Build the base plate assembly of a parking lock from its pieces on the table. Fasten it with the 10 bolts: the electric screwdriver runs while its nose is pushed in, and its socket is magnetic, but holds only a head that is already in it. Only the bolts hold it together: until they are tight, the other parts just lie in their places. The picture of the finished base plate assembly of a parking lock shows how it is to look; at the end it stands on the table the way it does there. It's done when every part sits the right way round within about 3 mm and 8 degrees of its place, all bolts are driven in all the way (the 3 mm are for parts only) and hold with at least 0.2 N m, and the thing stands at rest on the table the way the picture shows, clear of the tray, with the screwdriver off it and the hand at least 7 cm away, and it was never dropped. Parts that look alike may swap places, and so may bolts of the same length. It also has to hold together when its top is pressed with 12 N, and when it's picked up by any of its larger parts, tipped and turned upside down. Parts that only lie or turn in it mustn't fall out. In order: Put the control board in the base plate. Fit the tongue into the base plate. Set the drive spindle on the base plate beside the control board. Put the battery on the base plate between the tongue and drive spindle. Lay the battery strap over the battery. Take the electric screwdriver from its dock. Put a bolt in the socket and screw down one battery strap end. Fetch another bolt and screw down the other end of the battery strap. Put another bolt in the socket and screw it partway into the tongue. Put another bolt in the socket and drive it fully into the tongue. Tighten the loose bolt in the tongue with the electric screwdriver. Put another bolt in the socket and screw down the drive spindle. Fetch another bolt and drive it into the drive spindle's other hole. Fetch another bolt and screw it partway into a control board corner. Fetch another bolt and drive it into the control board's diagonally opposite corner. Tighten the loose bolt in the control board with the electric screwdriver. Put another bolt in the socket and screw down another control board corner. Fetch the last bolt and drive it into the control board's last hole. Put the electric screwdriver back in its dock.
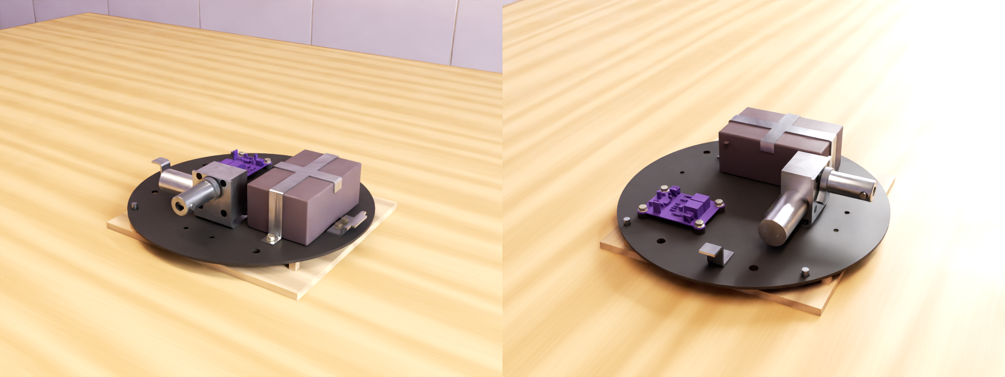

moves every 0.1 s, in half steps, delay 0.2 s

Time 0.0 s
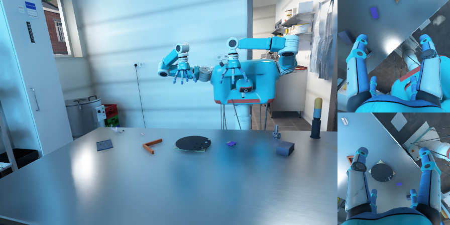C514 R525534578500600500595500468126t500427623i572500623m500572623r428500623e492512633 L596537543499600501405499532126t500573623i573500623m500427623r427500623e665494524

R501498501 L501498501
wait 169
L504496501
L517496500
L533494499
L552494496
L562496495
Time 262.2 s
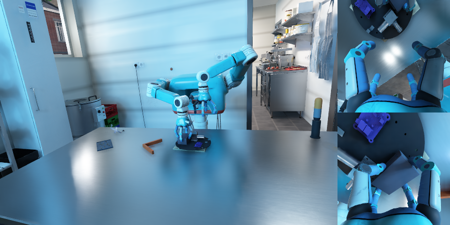C514 R515610520499600498407500536047t500470623i547500623m500530623r454500623e472544579 L550580537499600501405499532101t500557623i557500623m500443623r443500623e617501546

Ri451508477r551508476
Ri451508477r551508476
Ri451508478r551508476
Ri451508478r551508476
Ri451508478r551508476
Ri451508478r551508476
Ri451508478r551508476
Ri451508478r551508476
Rt500519493i463504489m500466483r538504488
Rt500505499i491502500m500491498r509502500
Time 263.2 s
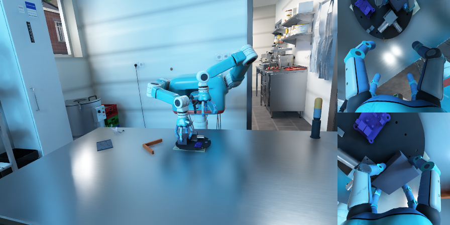C514 R515610520499600498407500536047t500470623i547500623m500530623r454500623e472544579 L550580537499600501405499532101t500557623i557500623m500443623r443500623e617501546

Rt500499500i501500500m500501500r499500500
Rt500498500i502500500m500502500r498500500
Rt500497500i503500500m500502500r497500500
Rt500493500i504500500m500506500r496500500
Rt500481500i513500500m500521499r487500500
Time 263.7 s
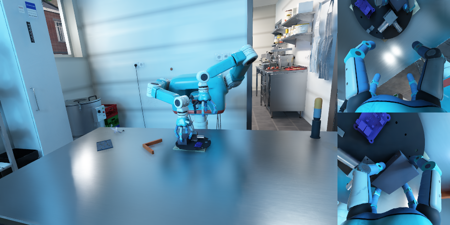C514 R515610520499600498407500536054t500466623i551500623m500534623r451500623e472544579 L550580537499600501405499532101t500557623i557500623m500443623r443500623e617501546

Rt500478500i515500500m500523500r484500500
Ri510500500r490500500
Ri502500500r498500500
Ri496500500r504500500
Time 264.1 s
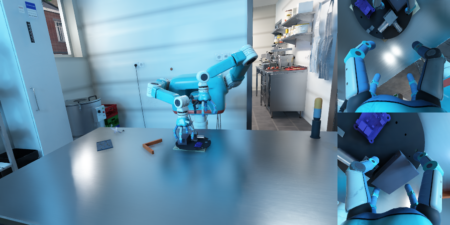C514 R515610520499600498407500536095t500446623i564500623m500554624r437500623e472544579 L550580537499600501405499532101t500557623i557500623m500443623r443500623e617501546

Ri494500500r506500500
R500494503i494500500
R500484503
R500470503
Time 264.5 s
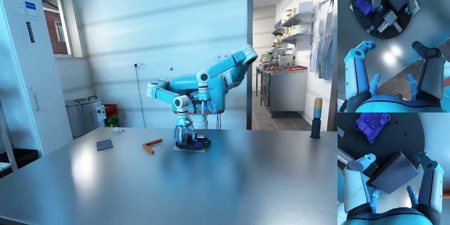C514 R515610521499600498407500536100t500443623i559500623m500557623r442500623e472544579 L550580537499600501405499532101t500557623i557500623m500443623r443500623e617501546

R501458501
R501454501
R501458501
R501470501
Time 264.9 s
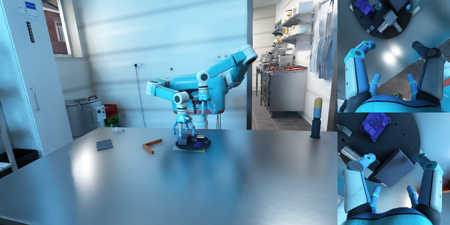C514 R515601521499600498407500536100t500443623i557500623m500557623r443500623e472539579 L550580537499600501405499532101t500557623i557500623m500443623r443500623e617501546

R501484501
hold
hold
hold
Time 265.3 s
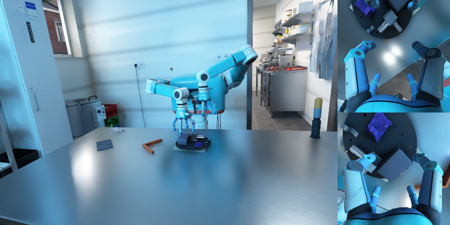C514 R515599521499600498407500536100t500443623i557500623m500557623r443500623e472537579 L550580537499600501405499532101t500557623i557500623m500443623r443500623e617501546

hold
hold
hold
hold
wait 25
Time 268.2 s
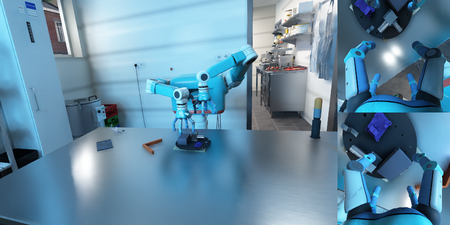C514 R515599521499600498407500536100t500443623i557500623m500557623r443500623e472537579 L550580537499600501405499532101t500557623i557500623m500443623r443500623e617501546

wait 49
Rt500498500i506500500m500502500r494500499
Rt500492501i520500497m500508501r481500497
Rt500487500i530500492m500513500r470500492
Rt500490501i529500488m500513500r470500488
Rt500492499r481500490
Ri511500492r489500492
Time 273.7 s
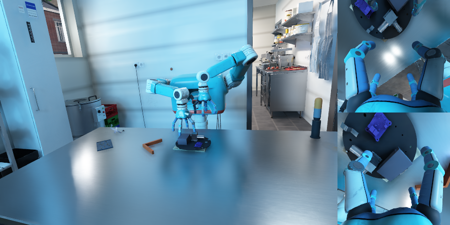C514 R515599521499600498407500536124t500432624i584500617m500569624r416500617e472537579 L550580537499600501405499532101t500557623i557500623m500443623r443500623e617501546

Ri507500494m500501500r493500495
hold
hold
hold
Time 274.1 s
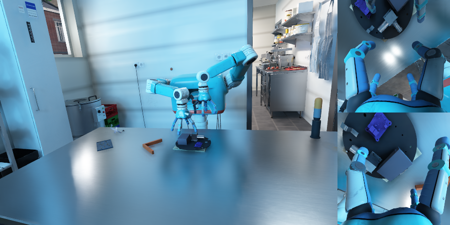C514 R515599521499600498407500536126t500428623i595500609m500573623r404500609e472537579 L550580537499600501405499532101t500557623i557500623m500443623r443500623e617501546

hold
Rr498500498
R499496501t500501500m500498500r499500499 L501498501
R489498508r498500498 L513498499
R477498517500498503500t500503500m500498499 L526498495
R460498531500496506500t500504501m500497501r498500499 L543498492
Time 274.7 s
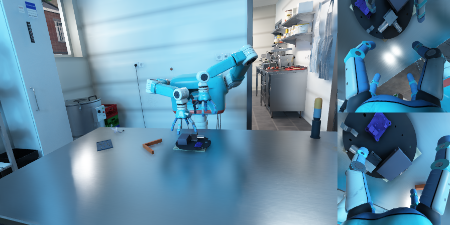C514 R514599521499600498407500536126t500429623i596500608m500571624r405500610e470537579 L551580537499600501405499532101t500557623i557500623m500443623r443500623e618501546

R443496542501496507500t500513503i499500502m500483504r501500500 L558498488
R430498552500496508500t500524503i497500503m500465504r503500502 L571500484e565500509
R423498559500496508500t500532501i495500504m500452499r505500504 L578500480
R419498563501494510500t500530497i495500504m500455492r505500504e425476543 L582498478
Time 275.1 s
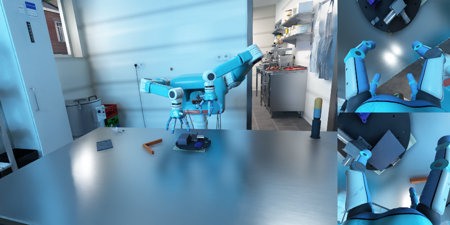C514 R502599529494600498406495534101t500442626i595500609m500556627r407500611e457534584 L563580534499600501405499532101t500557623i557500623m500443623r443500623e629501547

R417498561501494510500t500526493i495500504m500463484r505500504 L584498480
R419498557500494511500t500488498i504500497m500523498r495500496 L578498482
R420500556501496510500t500485500m500527503 L568498484
R420498556501496510500t500478501i505500496m500537505 L552496488
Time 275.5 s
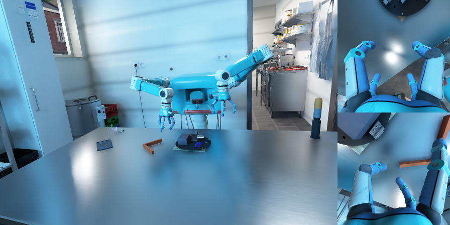C514 R481599544485599497405487529046t500464623i593500612m500523621r409500613e441530594 L582580528499600501405499532101t500557623i557500623m500443623r443500623e645503551

R420498559501494510500t500499500m500507500r497500497 L535496493
R420498559500494511500t500499500m500506500 L518496499
R422498557500496511500t500502500m500500499 L506498500
R420498556501496510500m500502500
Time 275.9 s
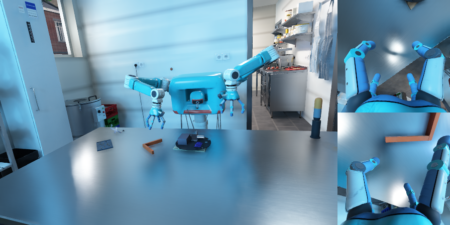C514 R466599555479598497405480526074t500455623i596500609m500543623r405500609e428528607 L589580527499600501405499532101t500557623i557500623m500443623r443500623e653505553

R420498556501494510500t500502500m500497500e461488569
R420496556500494511500t500506499m500491499r500500501 Le497496503
R422494554500496511500t500516497i497500502m500477495r502500502
R420496556501496510500t500527492i495500504m500464486r505500504
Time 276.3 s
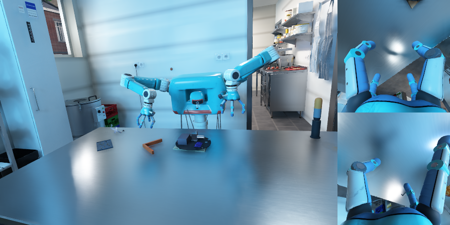C514 R446600568470595495406472521067t500458623i596500609m500539623r404500608e419525622 L589580527499600501405499532101t500557623i557500623m500443623r443500623e652505553

R417496559501494510500t500533487i495500504m500459478r505500504
R417494559500494511500t500496503i503500498m500509504r498500498
R419496557500496511500t500489507m500519511r496500497
R419498554500496508500
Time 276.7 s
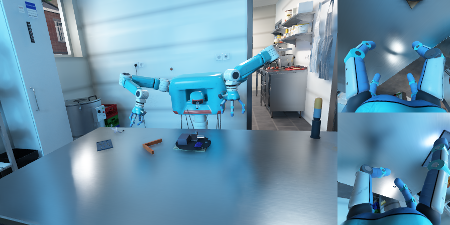C514 R427599581463593494408465518020t500480619i594500611m500513615r407500611e413525641 L589580527499600501405499532101t500557623i557500623m500443623r443500623e652504553

R419498554500494508500t500499502m500506504
R419498557500494511500t500506499m500495499r501500501
R419498557500494511500t500516494i498500502m500479492r503500502
R419500557500496511500t500523489i495500504m500469484r505500504
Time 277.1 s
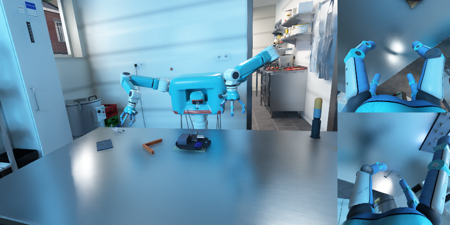C514 R411600591458590493410459514039t500474624i596500609m500526623r404500608e412525659 L589580527499600501405499532101t500557623i557500623m500443623r443500623e652504553

R419500560500496511500t500523487m500470481r505500504
R426498553500496508500t500518489i495500504m500476483r505500504
R437498545500496506500t500510496i495500504m500488494r505500504
R454506528500498506500t500506498i495500504m500492498r505500504
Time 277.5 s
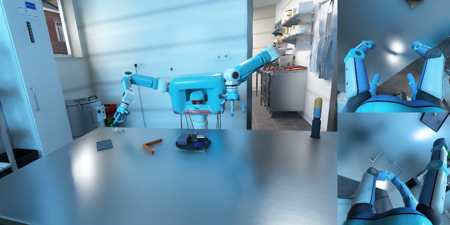C514 R392600604451587491413452511000t500493615i591500613m500501612r410500613e414524674 L589580527499600501405499532101t500557623i557500623m500443623r443500623e652504553

R474514511500498503500t500488508i506500495m500518511r493500494
R490512501t500489506i506500495
R497502500t500490504i508500493m500517508r493500494
Ri504500496r496500497
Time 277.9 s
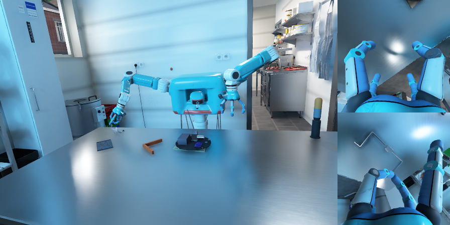C514 R386603607450586490414451509017t500484622i593500611m500514622r406500610e415524676 L589580527499600501405499532101t500557623i557500623m500443623r443500623e652504553

hold
Ri501500499
hold
Rt500499501
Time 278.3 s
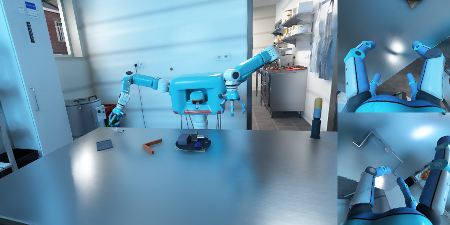C514 R386603607450586490414451510024t500482622i596500608m500519623r403500608e415524676 L589580527499600501405499532101t500557623i557500623m500443623r443500623e652504553

hold
hold
hold
hold
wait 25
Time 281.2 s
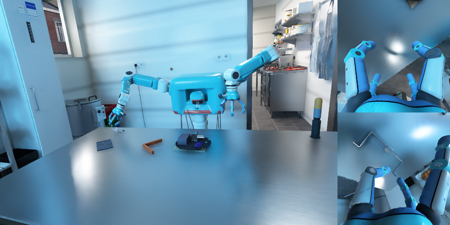C514 R386603607450586490414451510025t500481623i596500608m500519623r403500608e415524676 L589580527499600501405499532101t500557623i557500623m500443623r443500623e652504553

hold
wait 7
R494504500499498501500
R486514500496496501500
R483520500494496500500
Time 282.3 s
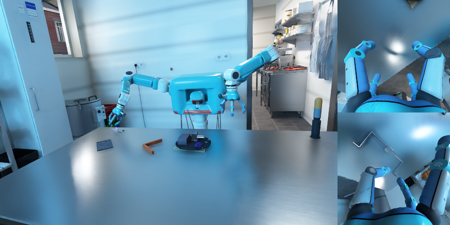C514 R385604606449586489414450509025t500481623i596500608m500519623r403500608e415524676 L589580527499600501405499532101t500557623i557500623m500443623r443500623e652504553

R484518498
R490512498499498501500
hold
hold
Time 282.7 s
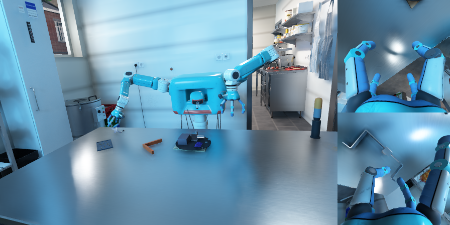C514 R383608606449585486414450509025t500481623i596500608m500519623r403500608e414525675 L589580527499600501405499532101t500557623i557500623m500443623r443500623e652504553

Rt500502500
Rt500506500m500495500
hold
Rt500506500m500495500
Rt500506500m500495500
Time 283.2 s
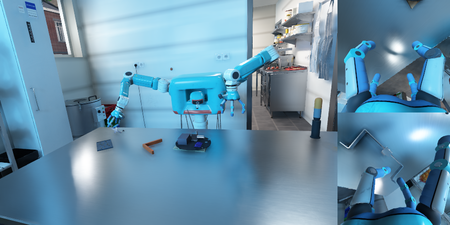C514 R383608606449585486414450509020t500484624i596500608m500517623r403500608e414525675 L589580527499600501405499532101t500557623i557500623m500443623r443500623e652504553

Rt500506500m500495500
Rt500506500m500495500
Rt500506500m500495500
Rt500505500m500495500
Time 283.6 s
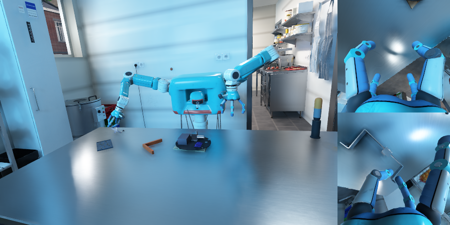C514 R383608606449585486414450509007t500491624i596500608m500512623r403500608e414525675 L589580527499600501405499532101t500557623i557500623m500443623r443500623e652504553

Rm500494500
Rt500502499m500494499
Rt500506497i499500501m500493496r501500501
Rt500510494i496500503m500488491r503500503
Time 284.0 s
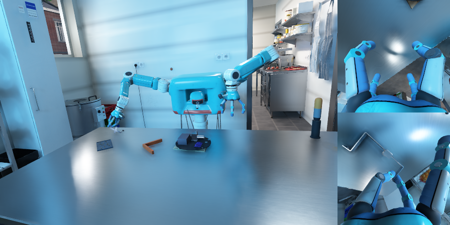C514 R383608606449585486414450509000t500496624i596500608m500508624r403500608e414525675 L589580527499600501405499532101t500557623i557500623m500443623r443500623e652504553

Rt500513491i495500504m500484488r506500505
Rt500512492i495500504r506500505
Ri495500504m500483490r506500505
Rt500511494i495500504r505500504
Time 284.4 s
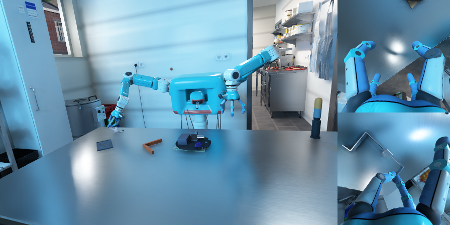C514 R383608606449585486414450509000t500498623i592500612m500507623r408500612e414525675 L589580527499600501405499532101t500557623i557500623m500443623r443500623e652504553

Ri494500504r505500504
R500492500i494500504
R501488499t500511493i494500504r503500502
R501482501i494500503m500483489
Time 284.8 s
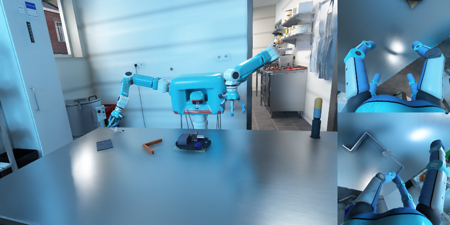C514 R383608606449585486414450508000t500498623i587500616m500507623r413500616e414525675 L589580527499600501405499532101t500557623i557500623m500443623r443500623e652504553

R501478501i494500503
R501474501i494500503r501500501
R501476501i495500502
Ri496500502
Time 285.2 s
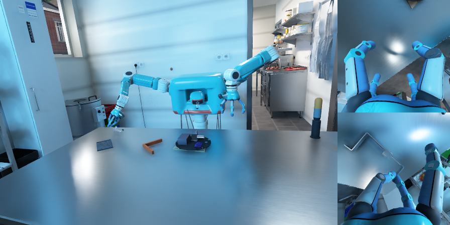C514 R383605606449585486414450508000t500498623i580500620m500506623r415500618e415524677 L589580527499600501405499532101t500557623i557500623m500443623r443500623e652504553

R500494500
Rr499500499
Rr499500499
hold
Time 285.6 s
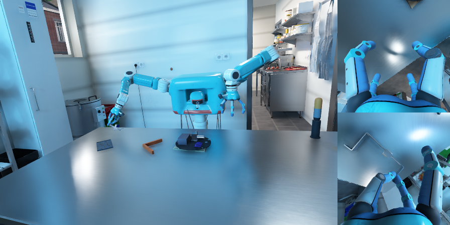C514 R383603606449585486414450509000t500498623i575500622m500506623r417500619e415524677 L589580527499600501405499532101t500557623i557500623m500443623r443500623e652504553

hold
hold
hold
hold
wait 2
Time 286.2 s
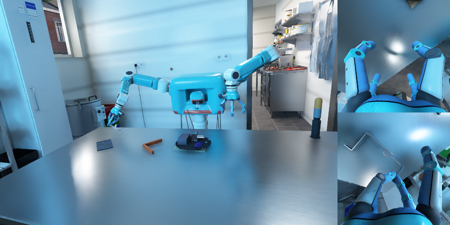C514 R383603606449585486414450509000t500498623i575500622m500506623r419500620e415524677 L589580527499600501405499532101t500557623i557500623m500443623r443500623e652504553

hold
hold
hold
hold
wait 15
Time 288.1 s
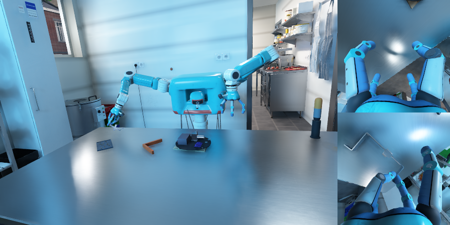C514 R383603606449585486414450509000t500498623i575500622m500506623r419500620e415524677 L589580527499600501405499532101t500557623i557500623m500443623r443500623e652504553

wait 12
Lt500501500i502500500r499500500
Lt500504501i511500499m500496501r490500499
Lt500510501i523500495m500491501r477500495
Lt500513500i531500490m500487500r466500488
Lt500509500i525500490m500489499r475500490
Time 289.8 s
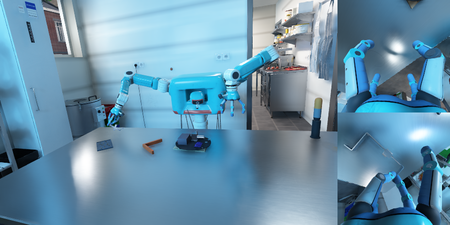C514 R383603606449585486414450509000t500498623i575500622m500506623r419500620e415524677 L589580527499600501405499532109t500561624i567500623m500439624r434500622e652504553

Lt500507499i516500491r485500491
Lt500503500i508500494m500497500r493500495
Li506500495r495500496
hold
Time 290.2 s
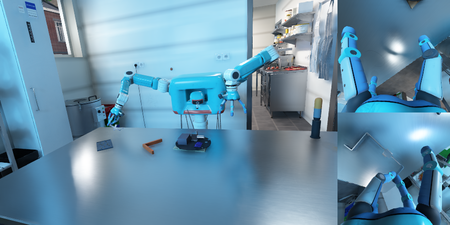C514 R383603606449585486414450509000t500498623i575500622m500506623r419500620e415524677 L589580527499600501405499532126t500573623i592500612m500428623r408500612e652504553

Lr497500498
hold
Rm500482488
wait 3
Rm500483489
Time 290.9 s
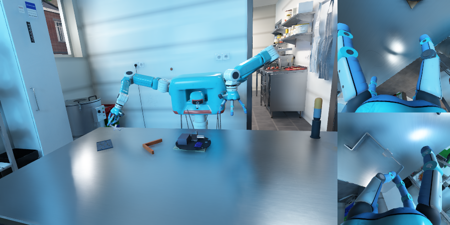C514 R383603606449585486414450509000t500497623i575500622m500506623r419500620e415524677 L589580527499600501405499532126t500573623i596500609m500427623r403500608e652504553

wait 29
R500486503
R500470503
R500448503
R500428503
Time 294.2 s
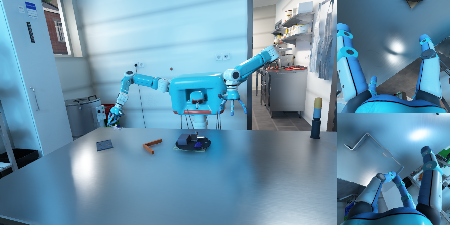C514 R383599606449585486414450509000t500497623i575500622m500506623r418500620e415524678 L589580527499600501405499532126t500573623i596500609m500427623r403500608e652504553

R513424493499494496500t500510494e510500524
R533430482496486493500
R555448471492476489500
R573470463490468484500 Lt500499500m500501500
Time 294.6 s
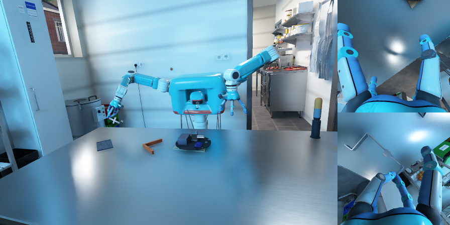C514 R386585604453586482412453505000t500497623i575500622m500506623r418500619e418523683 L589580527500600501405499532126t500573623i596500609m500427623r403500608e652505553

R582482456489464483500 L493494504499504504500
R585486453487462481500 L479490510494512508500
R585486453487462481500 L460484517490524513500t500497501m500504502
R584488454487462481500 L442480521484536518500t500492502i498500502m500512503r502500502
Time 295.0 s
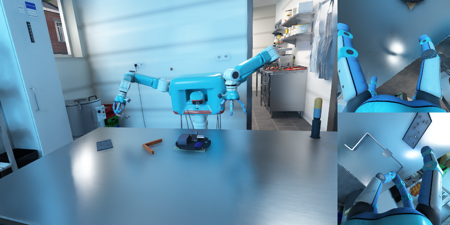C514 R404581594471589465408463484000t500497623i575500622m500506623r418500619e418523684 L587580527497600499407497536126t500572623i596500609m500428623r403500608e652505554

R583488453487462481500 L429478525481542524500t500484504i496500504m500524505r504500504e492490500
R583486453487462481500 L420476530480548528500t500475504i495500504m500538503r506500505
R581486454487464481500 L419474535478550529500t500474501i495500504m500539498r506500505
R582488456487462481500 L419476535478550529500t500479498i495500504m500532494r505500504
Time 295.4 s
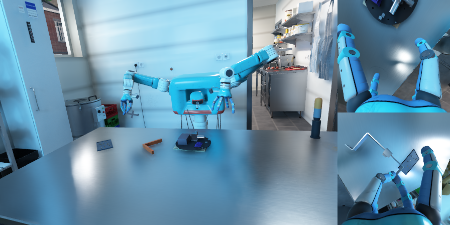C514 R425578582498587451413474458000t500497623i575500622m500506623r418500619e416522680 L568575533475596489427489568082t500551628i592500612m500456628r408500612e650503553

R583490453487462481500 L418476533479550527500t500493497i495500504m500508496r505500504
R581490451487462481500 L416476532479550527500t500507496i506500495m500481497r495500496e475500488
R583488450487462481500e489494443 L416474532478550529500t500513497i506500495m500473499r493500494
R584486451487464481500 L418472530478550529500t500514499i507500494m500475500
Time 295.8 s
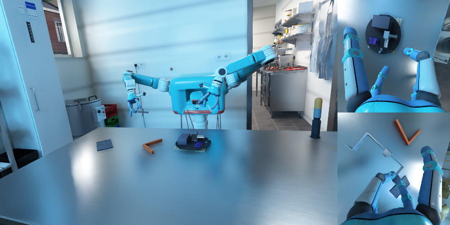C514 R444577571525581446425481436000t500497623i575500622m500506623r417500619e414522670 L549570540451586488461490591063t500543624i591500613m500467624r409500613e646504551

R585486450487464481500 L419472529478550529500t500495499m500498499r497500497
R585490450487462481500 L416476526478550529500t500499500i502500498m500497500r497500497
R585490450487462481500e499506422 L416476526480550528500t500507499m500491499
R585488453487462481500 L419474529480550528500t500512500m500491500r498500498
